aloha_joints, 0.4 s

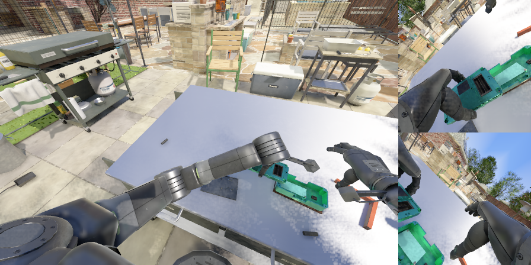R joints 27 60 -26 127 26 -56 39, 508 -268 187, 46 0 -89, 87 21 45, 96, tips 15 -13 123, 21 105 124, 4 106 125, -13 107 122, -28 105 102. L joints 50 -1 -52 97 10 -99 48, 489 -69 120, 0 0 -100, -99 14 0, 79, tips 15 -1 125, 23 -95 125, 6 -95 125, -10 -43 56, -22 -42 51. Torso joints 268. Base. Head 22 40. Camera 101 29 603, 67 29 -69, 37 -93 -2
[0.870, -0.014, -0.916, 1.689, 0.182, -1.727, 0.833, 0.82, 0.015, -0.001, 0.125, 0.023, -0.095, 0.125, 0.006, -0.095, 0.125, -0.010, -0.043, 0.056, -0.022, -0.042, 0.051, 0.474, 1.042, -0.454, 2.209, 0.447, -0.981, 0.683, 1.00, 0.015, -0.013, 0.123, 0.021, 0.105, 0.124, 0.004, 0.106, 0.125, -0.013, 0.107, 0.122, -0.028, 0.105, 0.102, 0.268, 0.000, 0.000, 0.000, 0.384, 0.702]

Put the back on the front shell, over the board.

[0.873, -0.020, -0.919, 1.682, 0.180, -1.728, 0.833, 0.67, 0.017, -0.046, 0.117, 0.023, -0.071, 0.125, 0.006, -0.072, 0.123, -0.010, -0.043, 0.056, -0.021, -0.041, 0.051, 0.466, 1.050, -0.449, 2.205, 0.451, -0.969, 0.685, 1.00, 0.015, -0.012, 0.122, 0.021, 0.105, 0.124, 0.004, 0.106, 0.125, -0.012, 0.107, 0.122, -0.028, 0.104, 0.102, 0.268, 0.000, -0.011, 0.000, 0.383, 0.702]
